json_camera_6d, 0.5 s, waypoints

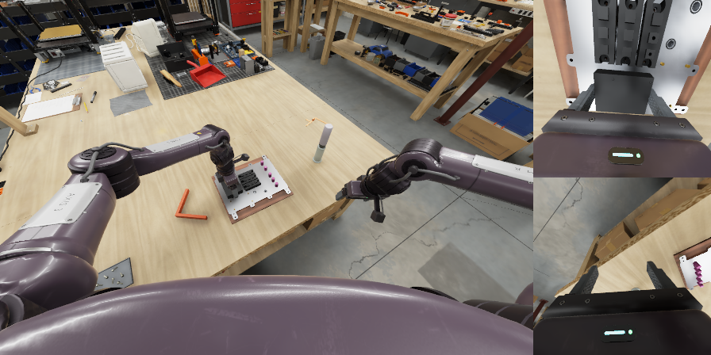R 303 71 630, 0 34 94, -100 -3 2, 88. L -157 39 797, 0 57 82, 47 73 -50, 90. Base. Head 0 55. Camera 714, 0 -57 -82
{"right": {"position": [0.303, 0.071, 0.630], "rotation": [-0.036, 0.941, -0.336, -0.999, -0.033, 0.017], "gripper": 0.088}, "left": {"position": [-0.157, 0.039, 0.797], "rotation": [0.884, -0.382, 0.269, 0.468, 0.727, -0.503], "gripper": 0.090}, "base": [0.000, 0.000, 0.000], "head": [-0.002, 0.959]}

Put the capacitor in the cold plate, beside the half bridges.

{"right": {"position": [0.303, 0.072, 0.630], "rotation": [-0.036, 0.941, -0.337, -0.999, -0.032, 0.017], "gripper": 0.088}, "left": {"position": [-0.156, 0.039, 0.798], "rotation": [0.884, -0.383, 0.269, 0.468, 0.727, -0.503], "gripper": 0.080}, "base": [0.000, 0.000, 0.000], "head": [-0.001, 0.959]}
